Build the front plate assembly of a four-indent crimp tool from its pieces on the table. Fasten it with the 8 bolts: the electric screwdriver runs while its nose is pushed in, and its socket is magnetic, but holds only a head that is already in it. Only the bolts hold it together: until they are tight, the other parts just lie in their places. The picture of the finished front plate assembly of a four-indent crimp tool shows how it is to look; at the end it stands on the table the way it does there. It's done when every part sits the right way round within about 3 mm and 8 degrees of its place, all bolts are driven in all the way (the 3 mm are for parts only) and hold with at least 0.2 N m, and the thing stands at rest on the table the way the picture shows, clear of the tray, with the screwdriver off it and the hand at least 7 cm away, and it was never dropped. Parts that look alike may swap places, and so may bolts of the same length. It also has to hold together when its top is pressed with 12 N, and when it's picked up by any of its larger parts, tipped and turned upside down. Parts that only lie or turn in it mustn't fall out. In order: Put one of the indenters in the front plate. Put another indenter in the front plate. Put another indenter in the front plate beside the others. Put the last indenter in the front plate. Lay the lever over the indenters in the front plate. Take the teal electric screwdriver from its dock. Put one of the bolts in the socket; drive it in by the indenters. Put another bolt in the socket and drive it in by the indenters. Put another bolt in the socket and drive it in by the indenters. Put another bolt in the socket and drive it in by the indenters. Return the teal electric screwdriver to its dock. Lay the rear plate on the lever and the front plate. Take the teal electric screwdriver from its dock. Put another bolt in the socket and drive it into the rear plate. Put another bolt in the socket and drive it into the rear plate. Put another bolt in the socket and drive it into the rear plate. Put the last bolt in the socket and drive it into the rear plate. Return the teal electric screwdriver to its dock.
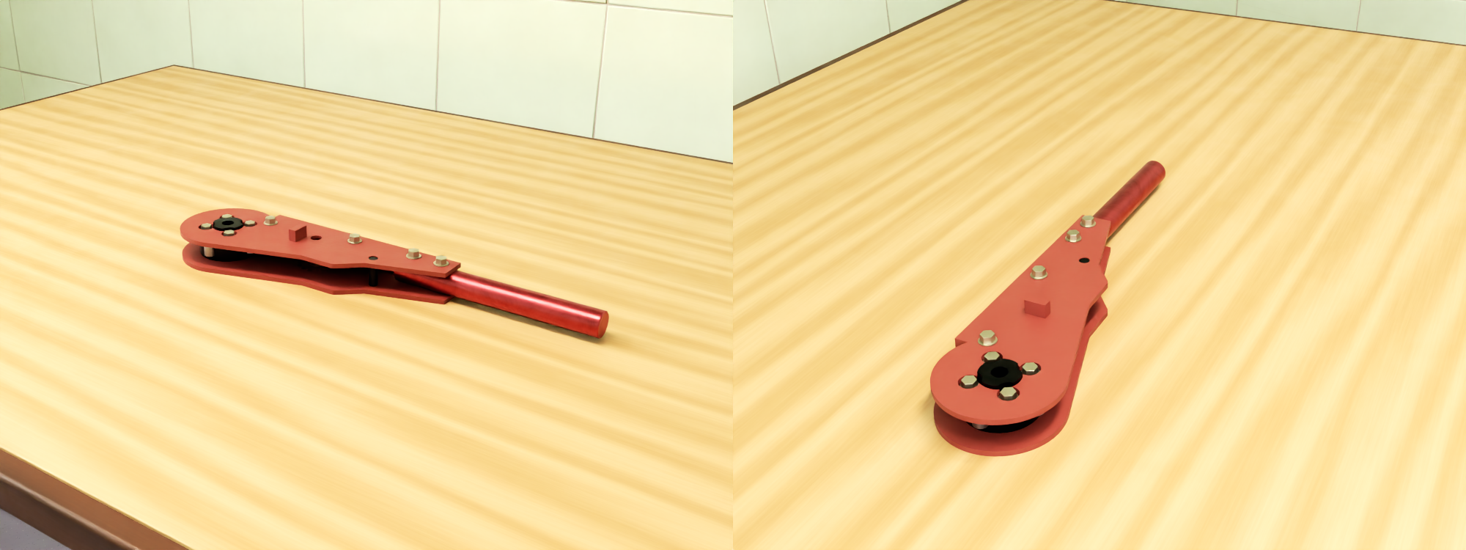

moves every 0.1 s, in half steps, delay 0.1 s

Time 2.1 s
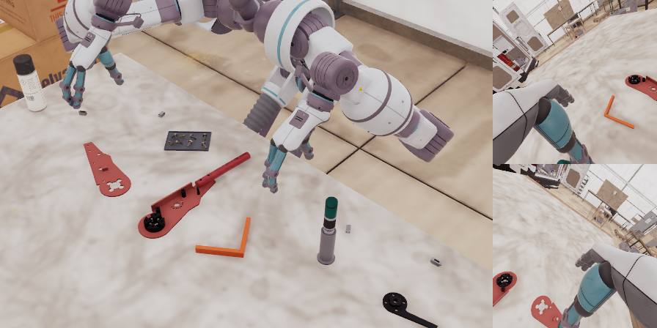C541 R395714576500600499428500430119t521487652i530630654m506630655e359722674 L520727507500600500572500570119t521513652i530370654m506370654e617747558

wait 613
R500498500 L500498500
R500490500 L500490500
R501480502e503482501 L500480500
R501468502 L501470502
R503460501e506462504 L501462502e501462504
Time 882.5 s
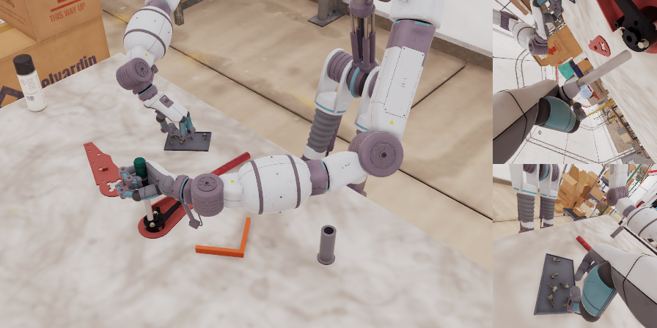C541 R437789618500600500588500453005t524540633i526576636m509554592e439701728 L409747516404497472528505404000t547423628i530448580m507450580e577739531

hold
hold
hold
Lm499500499
hold
hold
Lm500500499
hold
hold
hold
Lm501500499
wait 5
R502502499
R506508504
R512518510500502500500
R515524518500504500500
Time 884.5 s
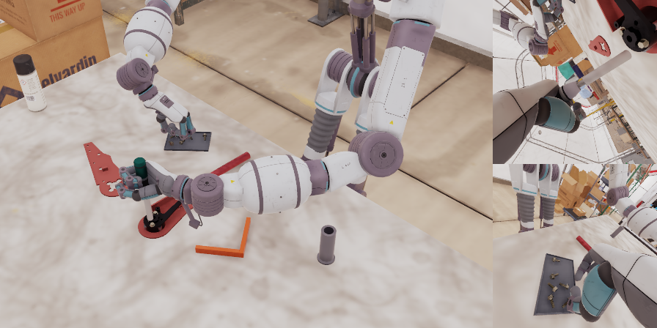C541 R437790618500600500588500453005t524540633i526576636m509554592e439701728 L409747516404497472528505404000t547423628i530448580m508450580e577739531

R515526518
R511526511500502500500 Lm499499499
R506524504
R502522499
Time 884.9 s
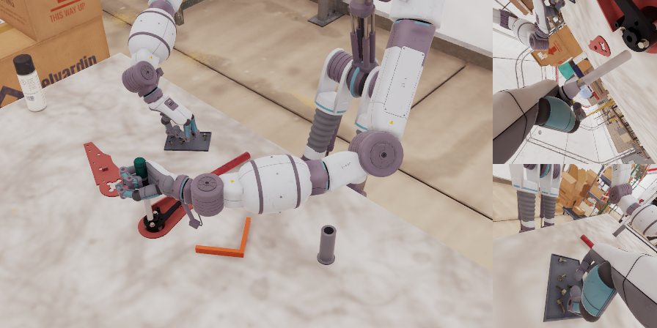C541 R440795621501600500587500451005t524540633i526576636m509554592e441702730 L409747516404497472528505404000t547423628i530448580m507450580e577739531

R500518500
Li502493493
hold
Lm501500499
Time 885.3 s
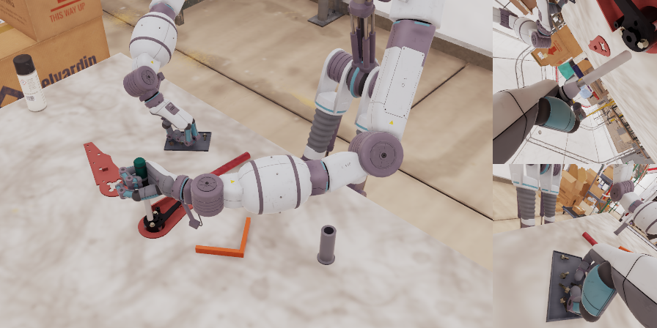C541 R440798621501600500587500451005t524540633i526576636m509554592e441703729 L408747516404497472528505404000t547423628i530449580m507450580e577739531

R500500500
hold
Li500493494
R500502500
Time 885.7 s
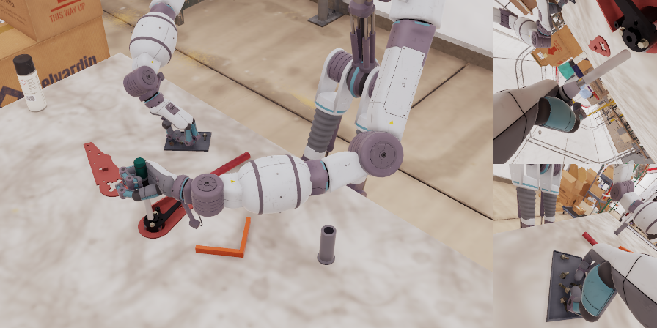C541 R440798621501600500587500451005t524540633i526576636m509554592e441703729 L409747516404497472528505404000t548423628i531449580m508450580e577739531

R500504500
R500506500
R500506500
R500500500
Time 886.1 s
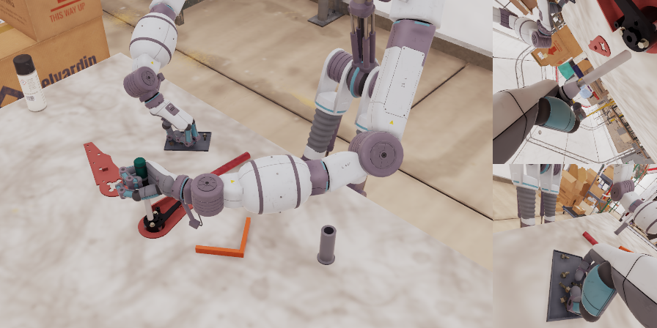C541 R440799621501600500587500451005t524540633i526576635m509554592e441703729 L409747516404497472528505404000t547423628i530449580m508450580e577739531

Li501492494
Lm499499500
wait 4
Rt500502500i500498500
Rt500501500i500499500 Lm501500499
Rt500503499i500497499m500500499
Rt500505498i501495498m500500496
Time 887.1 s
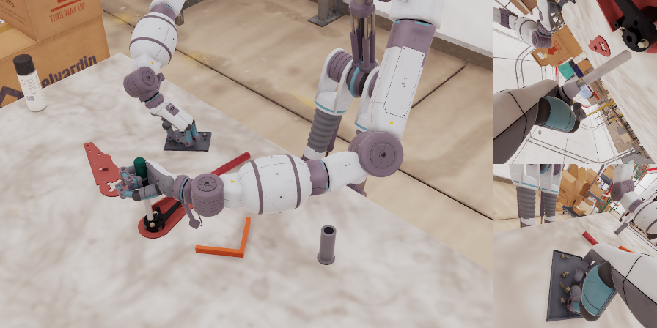C541 R440799621501600500587500451003t524541633i527575635m509554592e441703729 L409747516404497472528505404000t547423628i530448580m508450580e577739531

Rt500506498
Ri501496498m500500496 Lm500500499
R500502500i500498500m500500496
Rt500502500i500498500m500500496
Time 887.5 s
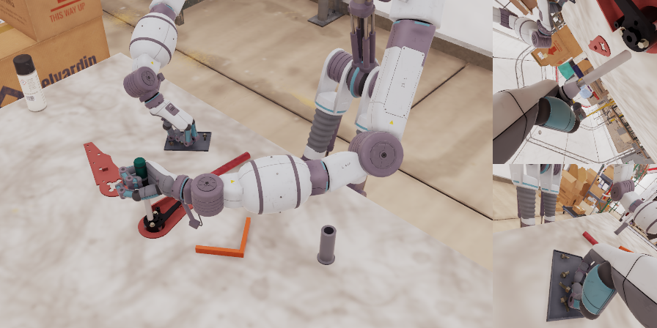C541 R440799621501600500587500451000t524547631i528570633m509554587e441703729 L409747516404497472528505404000t547423628i530448580m508450580e577739531

Rt500502500i500498500m500500496
Rt500503499i500497499m500500496
R500502500m500500496 Lm500499498
Rm500500496
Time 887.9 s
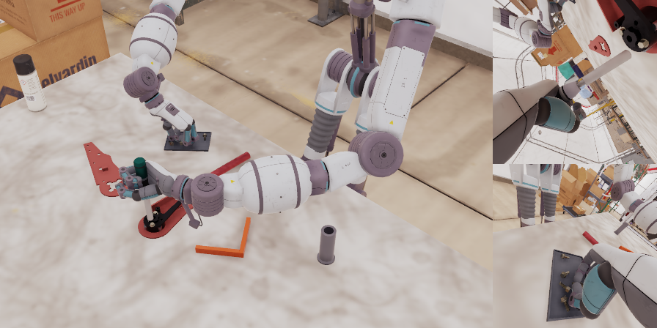C541 R440799621501600500587500451000t524548632i528568634m509554582e441704729 L409747516404497472528505404000t547423628i530448580m508450580e577739531

Rm500501497 Li501493494
R501502502t500502500i500498500
Rm500501499
Rt501503499i501497499 Lm499500499
Rt501504499
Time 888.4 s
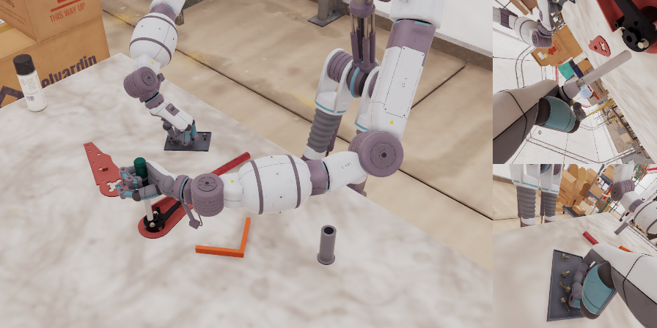C541 R440799621501600500587500451000t524548632i528568634m509556579e441703729 L409747516404497472528505404000t547423628i530448580m508450580e577739531

hold
R500502500i500497499
hold
hold
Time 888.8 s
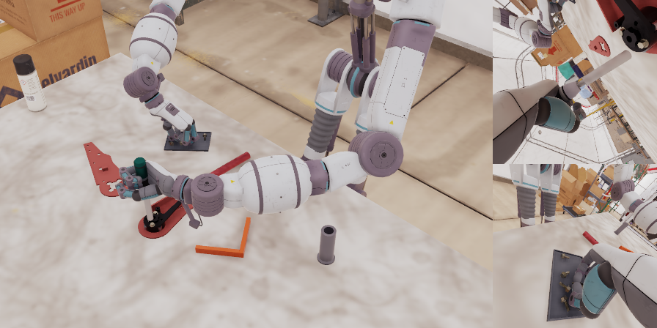C541 R440799621501600500587500451000t524548632i528568634m509556579e441704729 L409747516404497472528505404000t547423628i530448580m507450580e577739531

Lm501500499
hold
Re510514505
hold
Ri501496499
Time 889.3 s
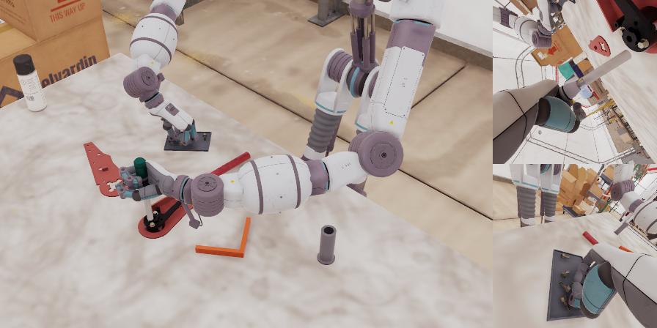C541 R440799621501600500587500451000t524549632i528568634m509556579e442705730 L409747516404497472528505404000t547423628i530448580m508450580e577739531

hold
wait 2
Rt501505498i500496498
R500496500t502511495i502490495m500500502
R502488499t503517491i503485491
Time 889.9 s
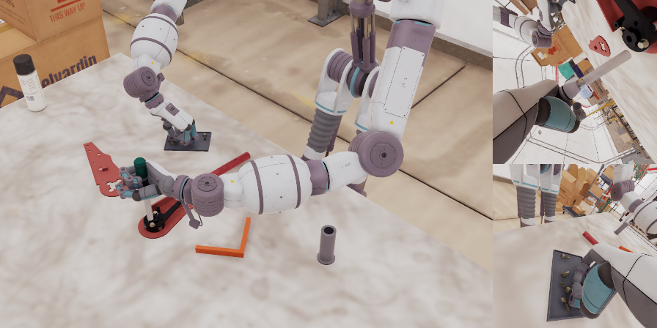C541 R440799621501600500587500451000t524548632i528568634m509556579e442705730 L409747516404497472528505404000t547423628i530448580m508450580e577739531

R502474499t503517490i503484489m500500501
R502460499t503518490i503482489m500500499 Lm499499500
R498444494494500502500
R498434488489500504500
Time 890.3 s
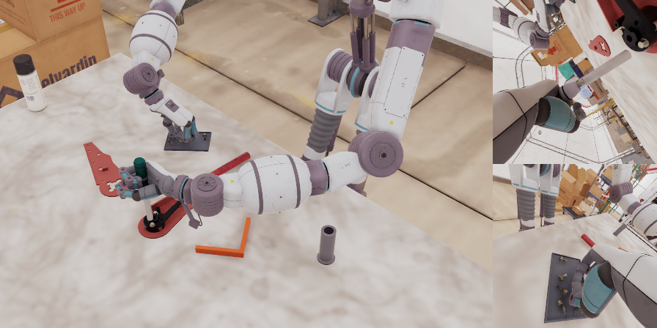C541 R440793621500600500587500451000t524550632i528568635m509556580e441701732 L408747516404497472528505404000t547423628i530448580m507450580e577739531

R499438479480500510500
R498452473473498513500t503518489
R498462467468498517500 L500490500
R497466465464498518500 L501476502m501500499
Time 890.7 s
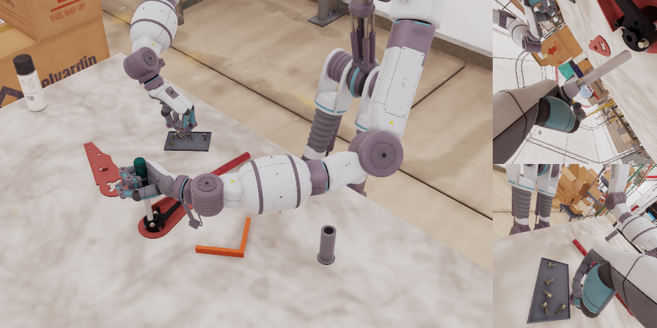C541 R440782615493599485588499452000t524550633i527568635m509555579e442696737 L409747516404497472528505404000t547423628i530448580m507450581e577739531

R497466463464498518500 L502454506
R497468465463498516500 L506440515
R497468465463498516500 L510432537
R500470466463496516500 L513434562m500500498
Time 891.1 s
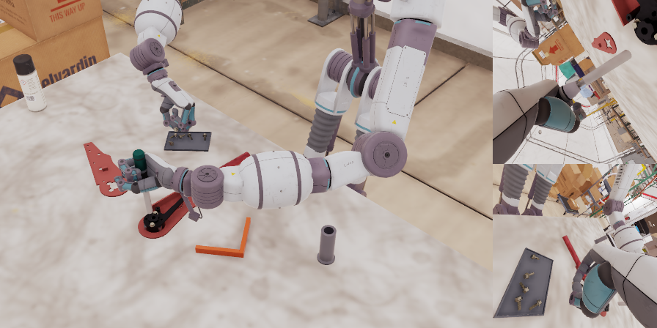C541 R438774607482590461588498453000t524550633i527568635m509555579e444693742 L409737518404497472528505404000t547423628i530448580m508450580e580735525

R498470467464496518500 L515438580
R497470465462498519500 L517436585
R497470465462498519500 L516436586
R499472464464498518500 L515440584
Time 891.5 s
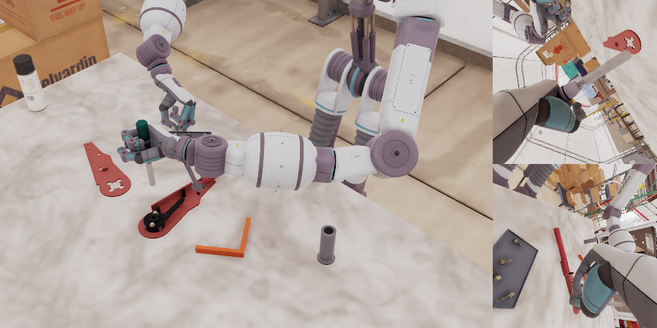C541 R437767598473575440590497456000t524550633i527568635m509555579e446694746 L412724534404498472528505404000t547423628i530448580m508450580e584727517

R498472462464498518500 L513438585
R498474462463498516500 L514440587501502497500m500499499
R498474462463498516500 L516440586
R496470461464498518500 L517440584
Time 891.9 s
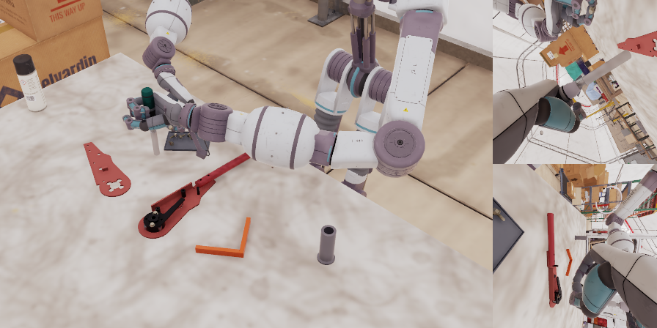C541 R437761590467554423591496458000t524550633i527567635m509555579e452703747 L415712552404498472528505404000t547423628i530448580m508450580e580706503

R496470461464498518500 L516444582501502497500
R497472465466498517500 L516448577
R498480471472500515500 L513476562m499499500
R498482477477500513500 L507508542
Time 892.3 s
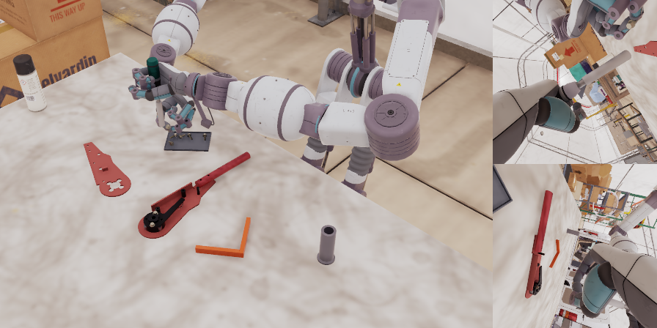C541 R436755582463533413592497460000t524550633i527567635m509555579e460715746 L418702566404498472528505404000t547423628i530448580m508450580e573690497

R499490485486500508500 L501530521
L500528504m500500499
L499516498
hold
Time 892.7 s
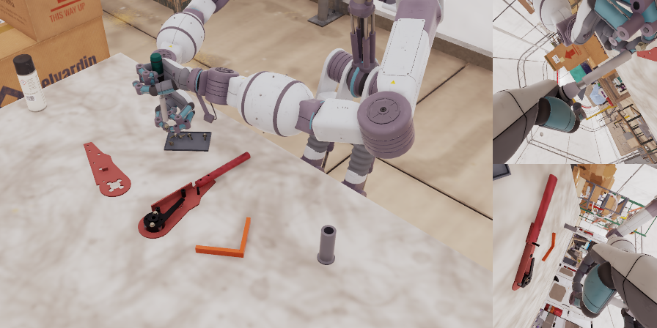C541 R436752579462520410592498461000t524550633i527567635m509555579e467724743 L419706572404498472528505404000t547423628i530448580m507450580e571691499

hold
hold
hold
hold
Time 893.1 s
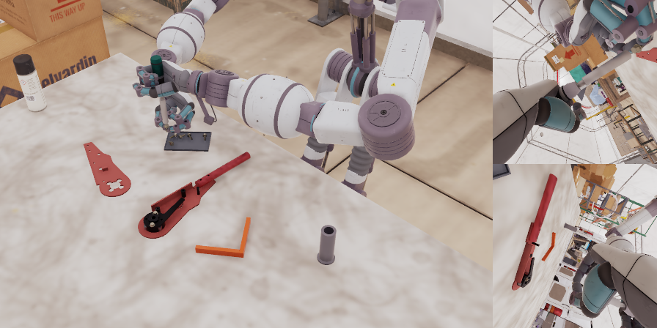C541 R436752579462520410592498461000t524550633i527567635m509555579e467724743 L419707572404498472528505404000t547423628i530448580m507450580e572692499

Lm501500499
Li501493493
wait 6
Lm499499499
hold
hold
hold
Li501493494
hold
hold
hold
Lm501500500
hold
Rt504518490
hold
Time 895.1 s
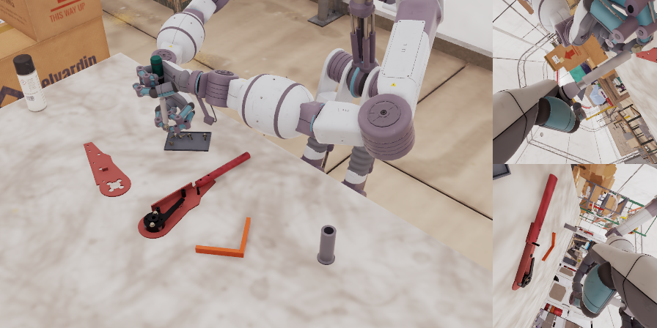C541 R436752579462520410592498461000t524550633i527567635m509555579e467724743 L419707572404498472527505404000t547423628i530448580m508450580e572692499

hold
Ri504482488
Li501492494
Lm499499499
hold
hold
hold
Lm500500499
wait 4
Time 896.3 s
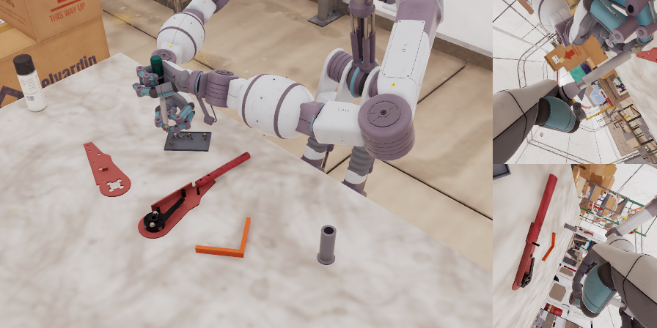C541 R436752579462520410592498461000t524550633i528568635m509555579e467724743 L419707572404498472527505404000t547423628i530448580m507450580e572692499

hold
hold
Lm501500499
hold
hold
hold
hold
hold
hold
Lm499499499
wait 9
Lm501500500
hold
hold
hold
hold
hold
Lm499500499
Li500493493
hold
hold
hold
